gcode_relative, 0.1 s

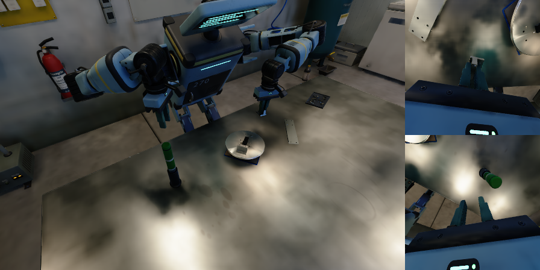R 413 -370 267, 0 0 -100, 72 -69 0, 28. L 395 127 99, -3 -4 -100, -25 -97 5, 9. Base. Camera 934 -509 674, -65 35 -68, 52 86 -5

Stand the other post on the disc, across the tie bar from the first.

T2 G91 G1 X3.5 Y-9.0 Z2.2 A0.4 B-0.6 C-8.1 S0.0
